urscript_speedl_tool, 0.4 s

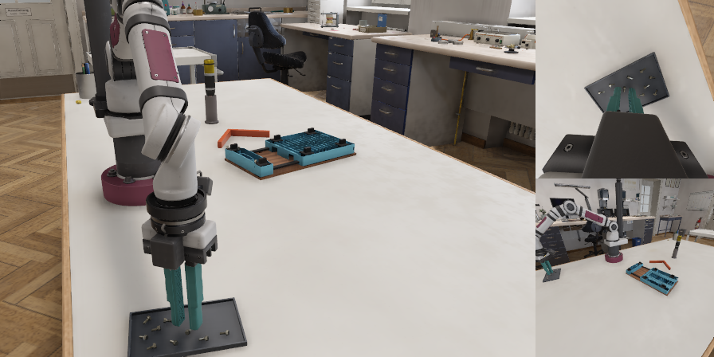R -106 396 497, 0 100 0, -95 0 32, 14. Camera 1186, 0 38 93, 100 0 0

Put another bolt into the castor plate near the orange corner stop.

speedl(in_tool([-0.004, -0.002, 0.032, 0.00, 0.00, 0.00]), a=5)
rq_move(210)
